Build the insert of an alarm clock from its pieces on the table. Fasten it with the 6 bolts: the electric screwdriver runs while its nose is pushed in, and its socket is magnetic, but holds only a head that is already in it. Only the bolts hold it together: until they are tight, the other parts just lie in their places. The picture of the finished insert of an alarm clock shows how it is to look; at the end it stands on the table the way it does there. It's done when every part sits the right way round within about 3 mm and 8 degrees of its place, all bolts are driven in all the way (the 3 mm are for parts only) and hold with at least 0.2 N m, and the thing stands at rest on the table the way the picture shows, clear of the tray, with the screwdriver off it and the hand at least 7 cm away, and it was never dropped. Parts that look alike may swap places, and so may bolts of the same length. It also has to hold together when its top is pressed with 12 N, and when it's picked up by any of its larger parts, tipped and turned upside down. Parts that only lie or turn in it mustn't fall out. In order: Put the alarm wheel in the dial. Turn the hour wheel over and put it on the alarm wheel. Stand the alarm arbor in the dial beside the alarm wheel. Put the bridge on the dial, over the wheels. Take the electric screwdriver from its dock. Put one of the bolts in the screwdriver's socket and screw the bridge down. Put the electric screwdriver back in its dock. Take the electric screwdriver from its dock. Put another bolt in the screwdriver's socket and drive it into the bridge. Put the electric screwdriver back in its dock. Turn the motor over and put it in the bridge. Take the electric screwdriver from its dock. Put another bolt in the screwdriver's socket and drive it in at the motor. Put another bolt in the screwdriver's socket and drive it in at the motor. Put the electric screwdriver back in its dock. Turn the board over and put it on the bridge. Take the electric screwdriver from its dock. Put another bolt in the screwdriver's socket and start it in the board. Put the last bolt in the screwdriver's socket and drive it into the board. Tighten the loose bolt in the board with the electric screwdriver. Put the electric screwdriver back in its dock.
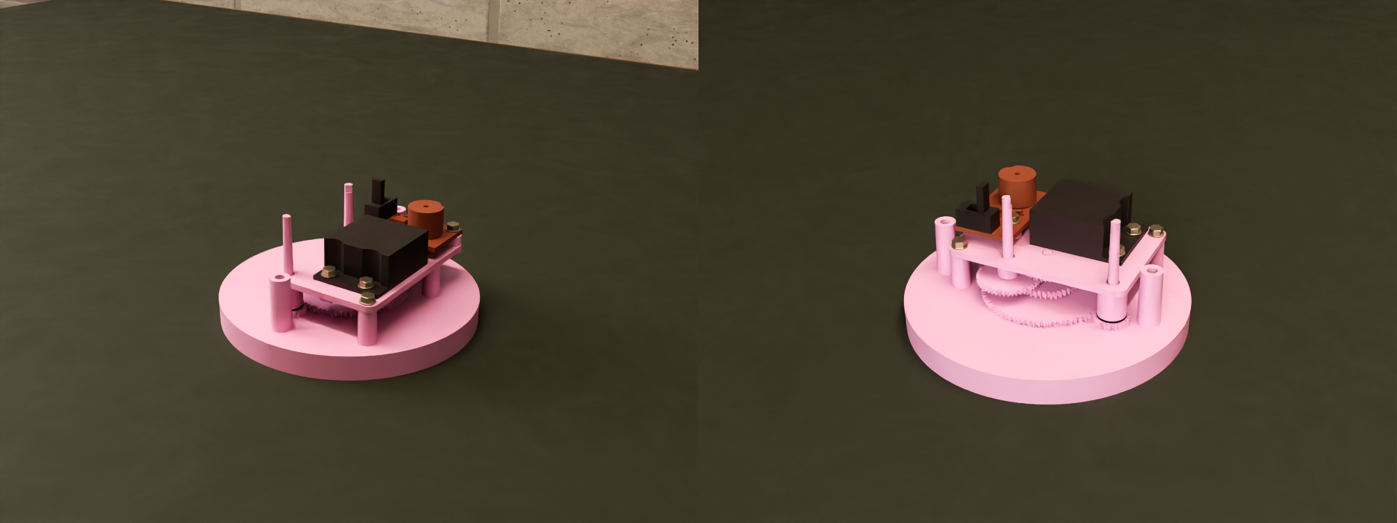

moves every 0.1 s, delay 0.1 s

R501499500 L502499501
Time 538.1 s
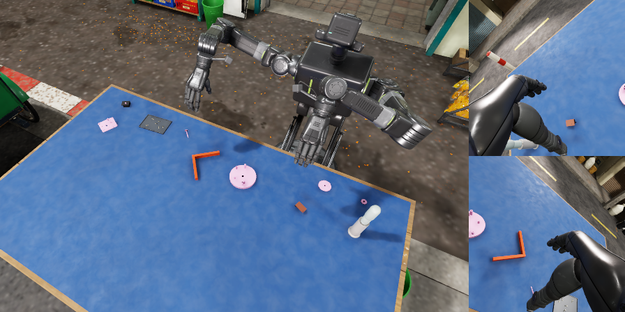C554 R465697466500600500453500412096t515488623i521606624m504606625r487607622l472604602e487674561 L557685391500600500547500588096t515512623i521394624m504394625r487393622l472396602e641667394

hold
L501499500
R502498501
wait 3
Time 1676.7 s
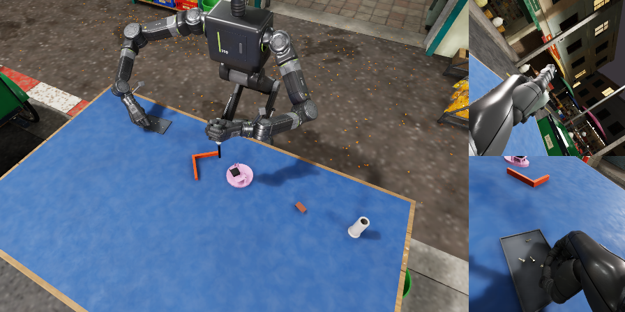C554 R388762495532594512536500407000t518538606i519551608m507545563r489543556l478542551e373691582 L472681425414478546544512589000t566405579i522450589m505454585r489459579l471453575e579724473

R506488500501498497500 L497502517496504501500
R507486500501497496500 L495503525494505501500
R509486499501497495500 L492504533492507502500
R511487499502497494500 L490506540491509502500
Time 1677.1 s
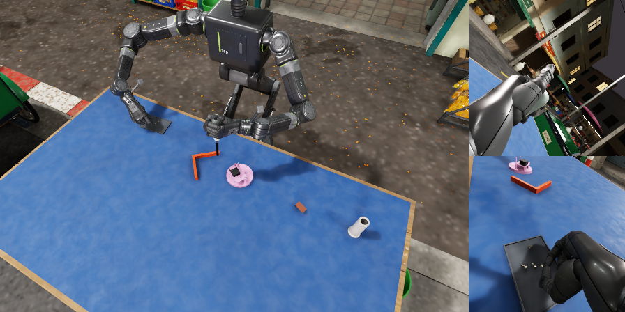C554 R391758495536592514540499408000t518538606i519551608m507545563r489543556l478542551e373690581 L470683435418481553550519584000t566405579i522450589m505454585r489459579l471453575e577728476

R511489499502497494500 L489507544490510502500
R511491499502496494500 L490505548489510503500
R511492499501496494500 L491505549489510503500e493513511
R512493499501496494500 L491505547490510502500
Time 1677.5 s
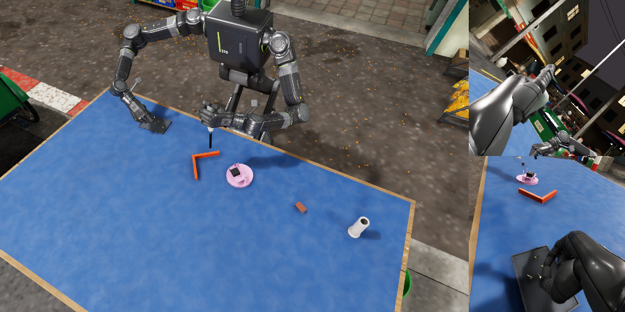C554 R395754495543588519544497410000t518538606i519551608m507545563r489543556l478542551e373691579 L466687454427486567560533573000t566405579i522450589m505454585r489459579l471453575e573735482

R512493500502496494500 L490506547490510502500
R511493500502496494500 L491507546489510503500
R511493500501497494500 L491507546489510503500
R512493500501497494500 L490506544489510503500
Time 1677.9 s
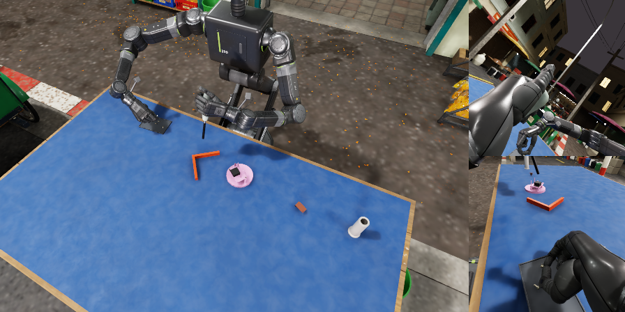C554 R400751494550584523549495413000t518538606i519551608m507545563r489543556l478542551e374692576 L462690474438494578568545558000t566405579i522450589m505454585r489459579l471453575e569739486

R512493500501496494500 L489506544489510502500e489504503
R512493500502496495500 L489505545489510502500
R512493500502497495500 L490506546490510503500
R512492499502496494500 L491507546490510503500
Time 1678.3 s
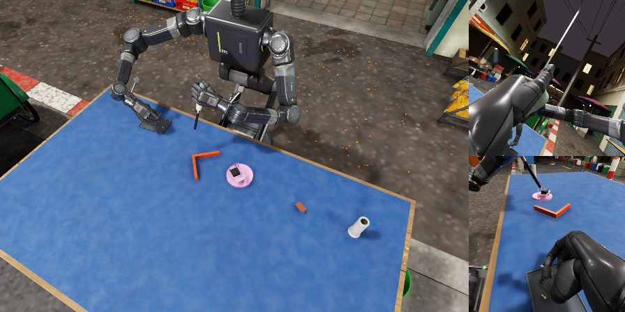C554 R405748494555579527552493415000t518538606i519551608m507545563r489543556l478542551e374693573 L458694494450503586573555540000t566405579i522450589m505454585r489459579l471453575e563742488

R511493498501496494500 L491507547489509502500
R511493498501496494500e501500491 L490507549489509502500e485502500
R512493500502497494500 L490506550489510503500
R512492500502497494500 L490506550489510503500
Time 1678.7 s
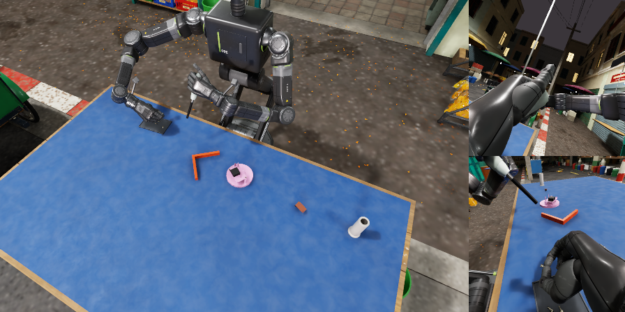C554 R409746494560573532556490418000t518538606i519551608m507545563r489543556l478542551e375694570 L454698514462514591575563522000t566405579i522450589m505454585r489459579l471453575e556743489

R512493500501496494500 L490506548489510503500
R512493500501496494500 L492506546489509503500
R512493501502496495500 L493506541490508502500
R512493500502496495500 L493506532492507502500
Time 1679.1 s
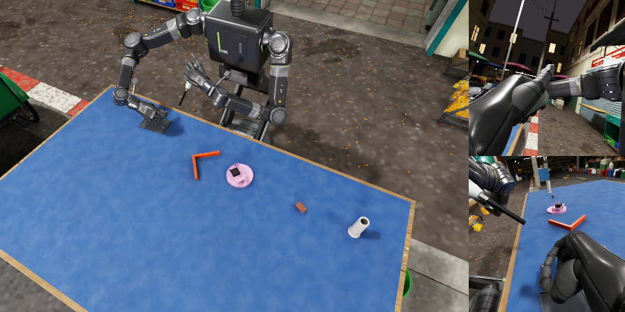C554 R414743494564567537560486421000t518538606i519551608m507545563r489543556l478542551e376695567 L450701534474526593574567502000t566405579i522450589m505454585r489459579l471453575e547744491

R512492499501496494500 L492506521494505502500
R511493498501497494500 L492507507496503501500
R511493499502497494500 L492508498
R510493499502497495500e504508495 L494509493
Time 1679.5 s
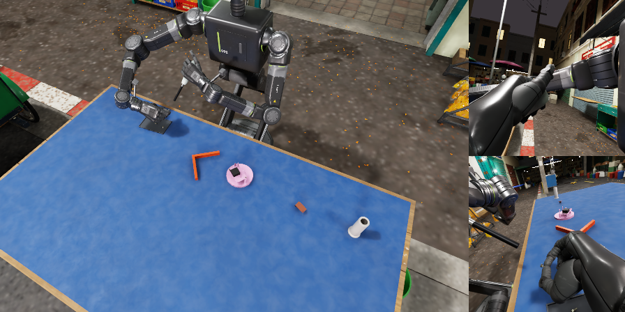C554 R419740493568560542563483424000t518538606i519551608m507545563r489543556l478542551e377697563 L446706538478531593573568495000t566405579i522450589m505454585r489459579l471453575e542744491

R508494500501498497500 L496507494
hold
hold
L501499500
hold
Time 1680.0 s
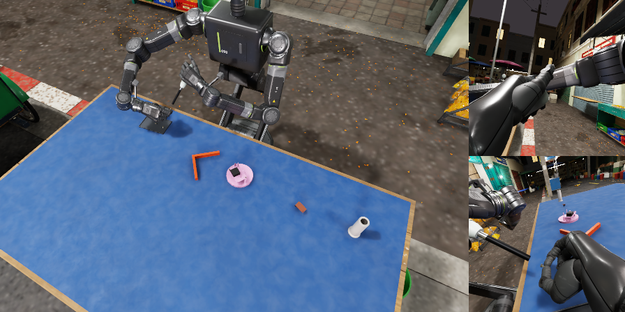C554 R420739493569558543563482425000t518538606i519551608m507545563r489543556l478542551e378699563 L445707537478531593573568495000t566405579i522450589m505454585r489459579l471453575e541744492

L501499499499500501500
hold
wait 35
L501500499
L501502496500501500500
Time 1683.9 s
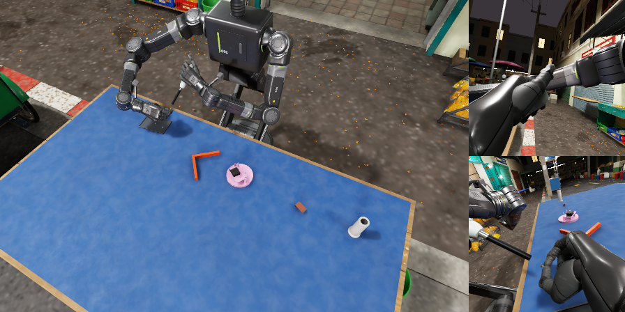C554 R420739493569558543563482425000t518538606i519551608m507545563r489543556l478542551e378699563 L445708536478531593573568495000t566405579i522450589m505454585r489459579l471453575e541744492

L500504494501501500500
L500506494501501500500
L501505495501501500500e501499499
R501498501
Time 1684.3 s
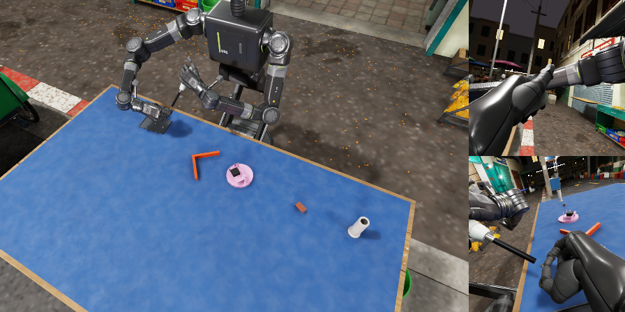C554 R420739493569558543563482425000t518538606i519551608m507545563r489543556l478542551e378699563 L444710534479529593573568495000t566405579i522450589m505454585r489459579l471453575e541745493

hold
hold
hold
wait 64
Rt502506497
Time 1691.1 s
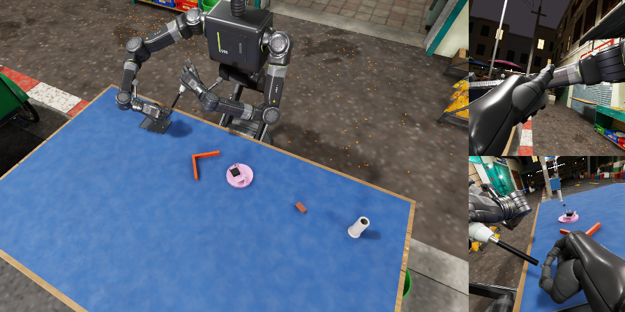C554 R420739493569558543563482425000t518538606i519551608m507545563r489543556l478542551e378699563 L445710534480528594573568495000t566405579i522450589m505454585r489459579l471453575e541745493

hold
L499498500
Rt501506497 L498498500499500500500
L498499500
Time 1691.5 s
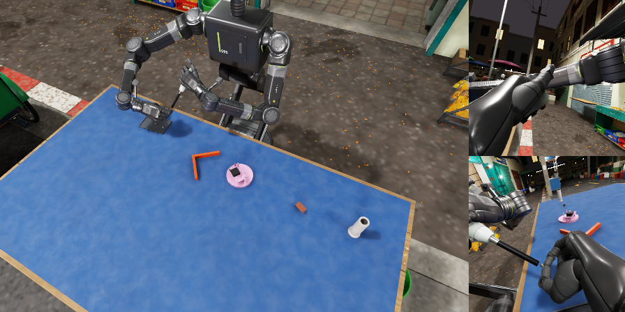C554 R420739493569558543563482425000t518538606i519551608m507545562r489543556l478542551e378699563 L444710533480528594573568495000t566405579i522450589m505454585r489459579l471453575e541744492

L500501499
hold
L501500499
hold
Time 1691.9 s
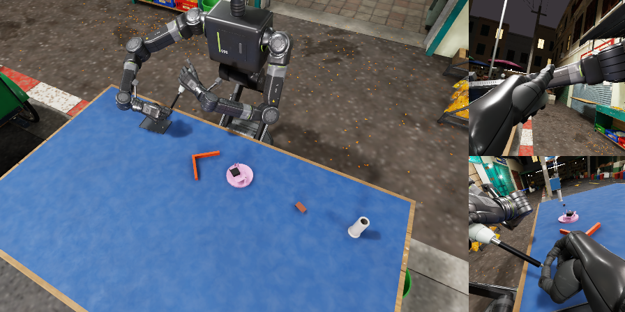C554 R420739493569558543563482425000t518538606i519551608m507545562r489543556l478542551e378699563 L443711533480529594573568495000t566405579i522450589m505454585r489459579l471453575e540744492

hold
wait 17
Rt500506497
L502499500498502499500
L503500499496505497500
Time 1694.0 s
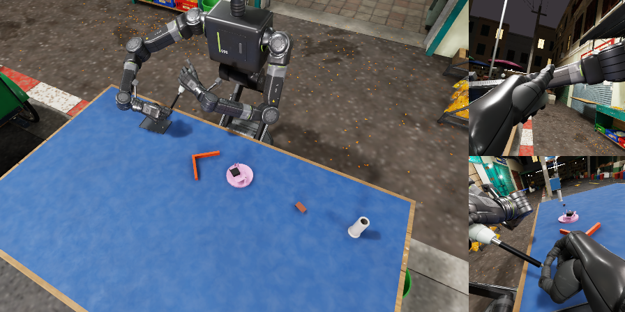C554 R420739493569558543563482425000t518538606i519551608m507545562r489543556l478542551e378699563 L443711533480529594573568495000t566405579i522450589m505454585r489459579l471453575e540744492

L503500498494506495500
L504500498494506495500
L504500499494506495500m500501494
L504500499494506495500
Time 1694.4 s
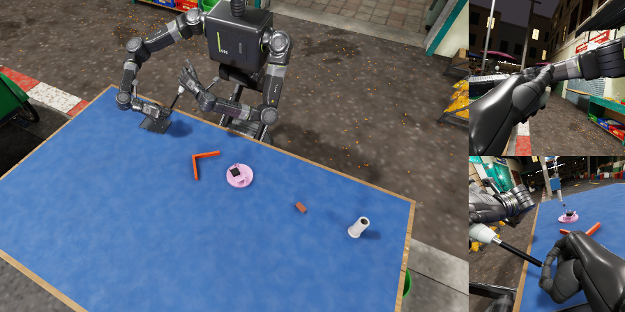C554 R420739493569558543563482425000t518538606i519551608m507545562r489543556l478542551e378699563 L445712532490536593577562484000t566405579i522450589m505454585r489459579l471453575e538740486

L503500499494506495500
L503499500494506495500i500502495
L503499500494506494500
L503499499494506495500r500500495
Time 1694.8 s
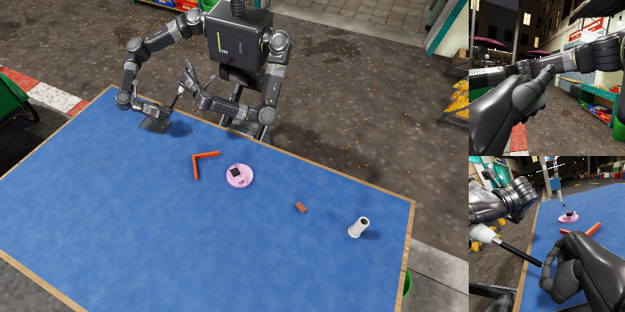C554 R420739493569558543563482425000t518538606i519551608m507545562r489543556l478542551e378699563 L446713532501544590579554473000t566405579i522450589m505454585r489459579l471453575e534735481

L503499499495506495500
L504499499495506495500
L504499499494506495500
L504499499494507495500
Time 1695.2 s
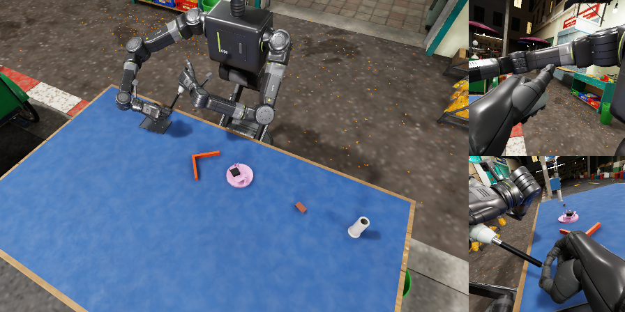C554 R420739493569558543563482425000t518538606i519551608m507545562r489543556l478542551e378699563 L447713531513549586581546462000t566405579i522450589m505454584r489459579l471453575e531730477

L504499499494507495500
L504499498494506496500
L504499499496504497500
hold
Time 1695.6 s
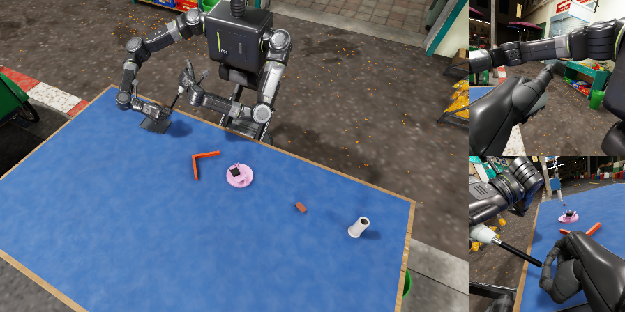C554 R420739493569558543563482425000t518538606i519551608m507545562r489543556l478542551e378699563 L449714530524554581580537452000t566405579i522450589m505454584r489459579l471453575e527726475

hold
hold
hold
hold
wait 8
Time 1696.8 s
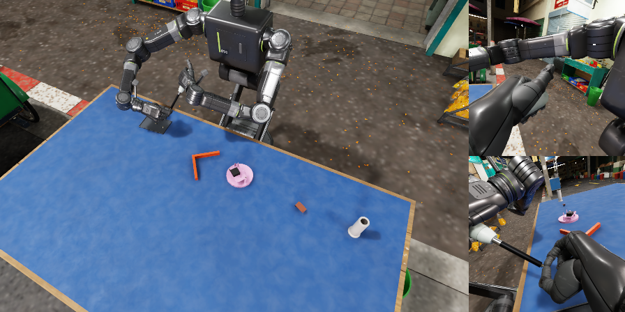C554 R420739493569558543563482425000t518538606i519551608m507545562r489543556l478542551e378699563 L449714530525554580580536451000t566405579i522450589m505454584r489459579l471453575e527726474

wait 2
L502499499498501500500
L502499498496503498500
L502499498495505496500
Rt501506497 L502500498494506495500
L503500497494506495500
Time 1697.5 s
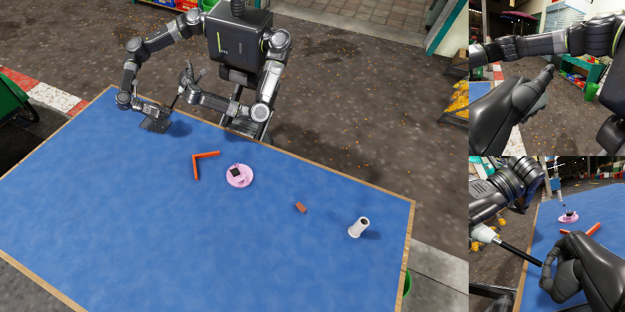C554 R420739493569558543563482425000t518538606i519551608m507545562r489543556l478542551e378699563 L450714529532556576578530445000t566405579i522450589m505454584r489459579l471453575e524722473

L503498498494506495500
L503498498494506495500
L504498498494506495500
L504499498494506496500
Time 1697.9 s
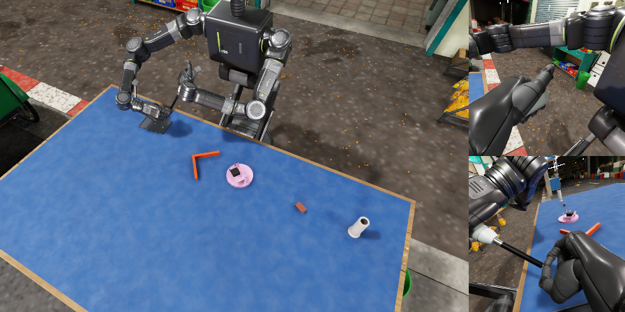C554 R420739493569558543563482425000t518538606i519551608m507545562r489543556l478542551e378699563 L451714528544559567574518435000t566405579i522450589m505454584r489459579l471453575e519717471

L504498498494506496500
L503498498494506495500
L503498498494506495500
L503498498494506495500e489484497
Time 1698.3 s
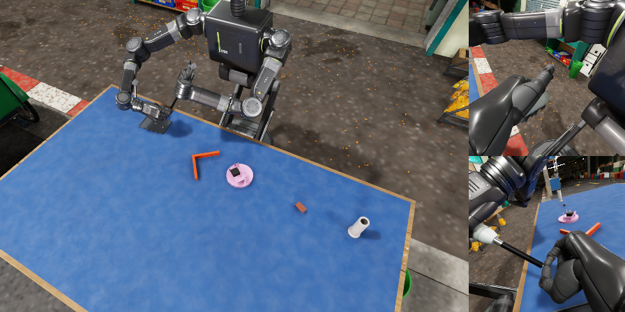C554 R420739493569558543563482425000t518538606i519551608m507545562r489543556l478542551e378699563 L452714527553560560570509429000t566405579i522450589m505454584r489459579l471453575e515712471

L503498497494506496500e490481496
L503498497494506496500e490480496
L503498498494506496500e490481497
L503498499495504497500
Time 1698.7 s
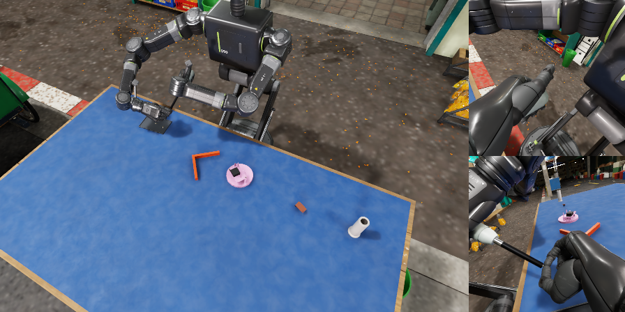C554 R420739493569558543563482425000t518538606i519551608m507545562r489543556l478542551e378699563 L453714525563560550563499422000t566405579i522450589m505454584r489459579l471453575e511705470

hold
L501498500
L501498500499500500500
hold
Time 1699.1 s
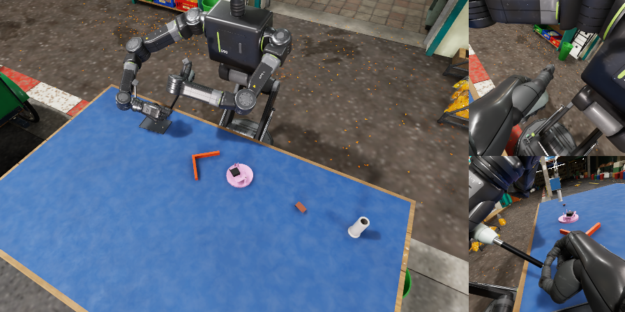C554 R420739493569558543563482425000t518538606i519551608m507545562r489543556l478542551e378699563 L454714525566559546561495421000t566405579i522450589m505454584r489459579l471453575e510704470

L501498500
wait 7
Ri501495497
hold
hold
hold
Rt501505497
Rt501504498i501496498
Rt501503498i501497498m500500501r500500501
Ri500498498m500500502r500499501l501499501
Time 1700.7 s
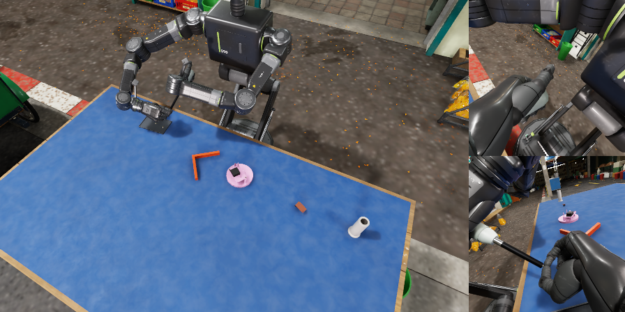C554 R420739493569558543563482425000t518538606i520551608m507545563r489543556l478542551e378699563 L454714525566559546560494420000t566405579i522450589m505454584r489459579l471453575e509704470

Rt500502499i500498499m500500503r500499502l501499502
Rm500499503r500499502
Ri500498499m500499503r500499503l500499502
Ri500499499l500499502
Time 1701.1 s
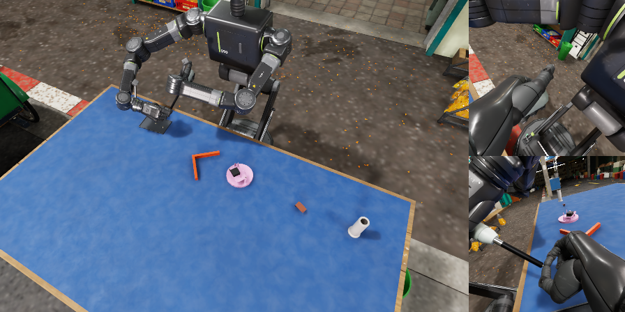C554 R420739493569558543563482425000t518538606i519551608m507544567r490542559l478541554e378699563 L454714525566559546560494421000t566405579i522450589m505454584r489459579l471453575e509704470

Rt500501499m500500502r500499502
Rm500500502l501500502 Le500495497
Rr500500501 L502497501e501492496
Rr500500501 L503496502e502492495
Rm499500501 L504496503e502492495
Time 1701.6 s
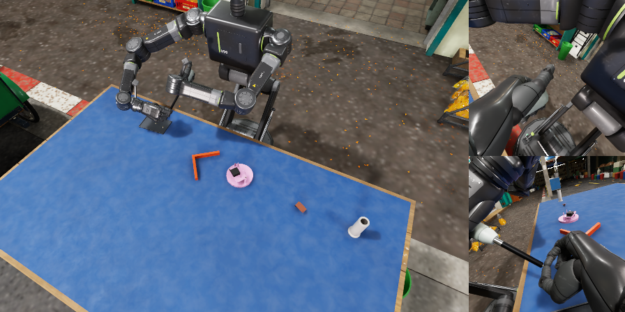C554 R420739493569558543563482425000t518538606i519552608m507543569r490541561l479540556e378699563 L454714525566559546560494421000t566405579i522450589m505454584r489459579l471453575e510701468

R502499500r500500501 L504496503e502492495
L503495503e502490496
L503496503e501491496
R501499501m500500501 L503496503l500501499e501491496
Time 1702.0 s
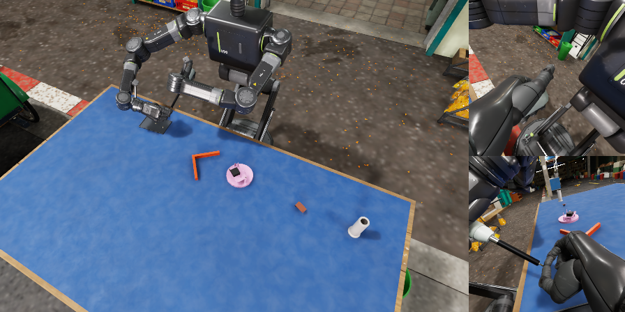C554 R420739493569558543563482425000t518539606i519551607m506543569r490541562l479540556e378699563 L455713526566559546561494421000t566405579i522450589m505454584r489459579l471453575e511698466

Rl500499500
hold
Ll500501498
hold
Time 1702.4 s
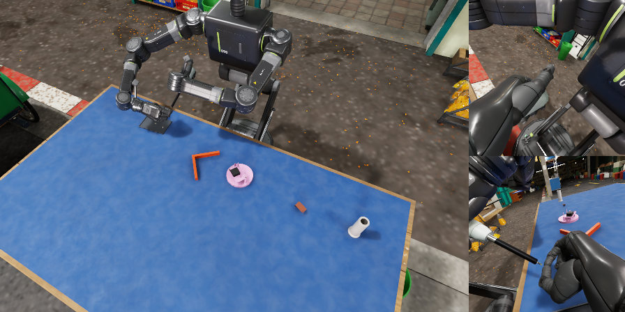C554 R420739493569558543563482425000t518539605i519551607m506543570r490541562l479539556e378699563 L455712527566559546561494421000t566405579i522450589m505454584r489460579l471454575e511697466

hold
Li500502495
Lr500500495
hold
hold
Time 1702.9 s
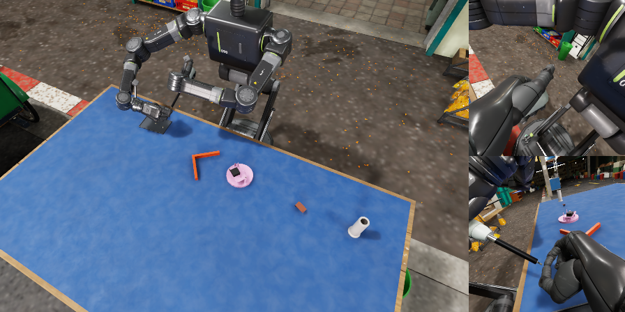C554 R420739493569558543563482425000t518539605i519551607m506543570r490541562l479539556e378699563 L455712527566559546561494421000t566405579i522451589m505455584r489460578l471454574e511697466

hold
hold
hold
hold
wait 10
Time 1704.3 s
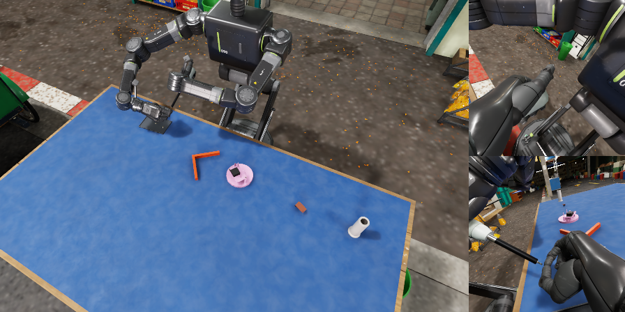C554 R420739493569558543563482425000t518539605i519551607m506543570r490541562l479539556e378699563 L455712527566559546561494421000t566405579i522451589m505455584r489460578l471454574e511697466

hold
hold
hold
hold
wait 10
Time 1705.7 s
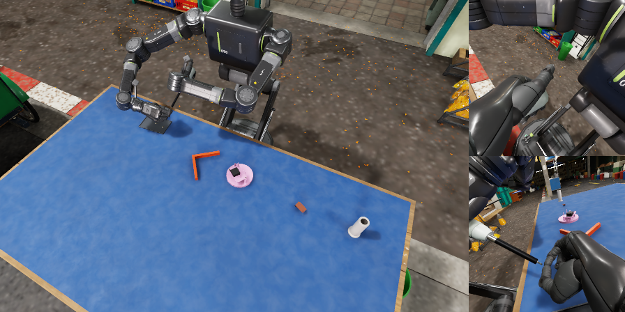C554 R420739493569558543563482425000t518539605i519551607m506543570r490541562l479539556e378699563 L455712527566559546561494421000t566405579i522451589m505455584r489460578l471454574e511697466

hold
hold
hold
hold
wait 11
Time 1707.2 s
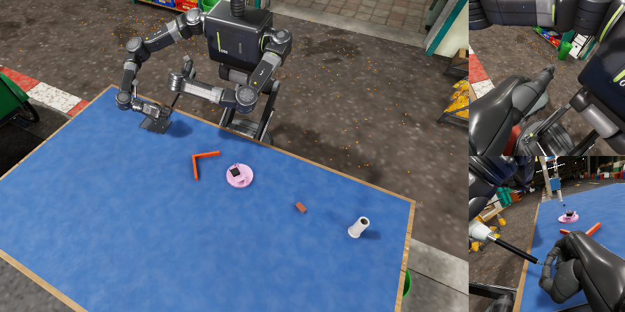C554 R420739493569558543563482425000t518539605i519551607m506543570r490541562l479539556e378699563 L455712527566559546561494421000t566405579i522451589m505455584r489460578l471454574e511697466

hold
hold
hold
hold
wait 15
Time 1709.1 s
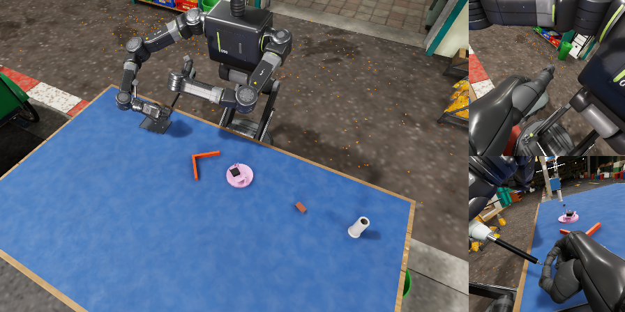C554 R420739493569558543563482425000t518539605i519551607m506543570r490541562l479539556e378699563 L455712527566559546561494421000t566405579i522451589m505455584r489460578l471454574e511697466

hold
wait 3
L502497501
L503496502
R500497499 L503495503
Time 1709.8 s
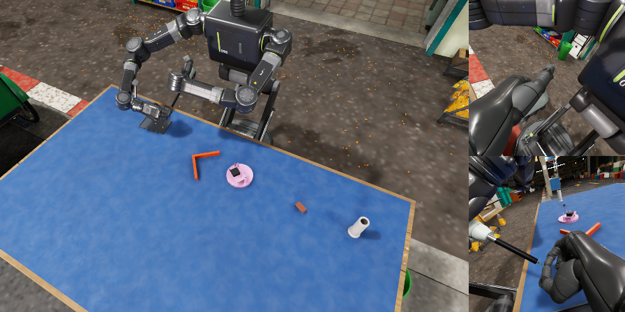C554 R420739493569558543563482425000t518539605i519551607m506543570r490541562l479539556e378699563 L456712527566559546561494421000t566405579i522451589m505455584r489460578l471454574e511697466

R498496498 L505494504
R495494496 L506493505
R492492495 L508492506
R492492495 L507492505500500501500
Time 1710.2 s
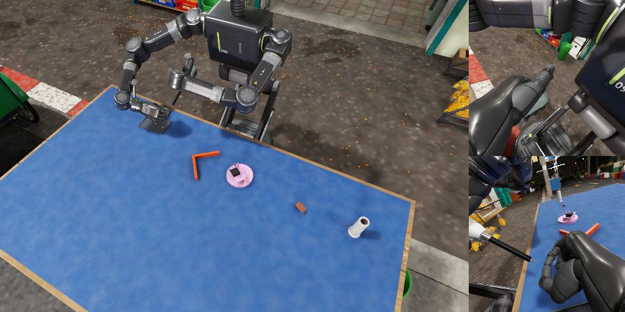C554 R418737492569558543563482425000t518539605i519551607m506543570r490541562l479539556e378698561 L457710529566559546561494421000t566405579i522451589m505455584r489460578l471454574e512697465

R496494497
L502497502
hold
hold
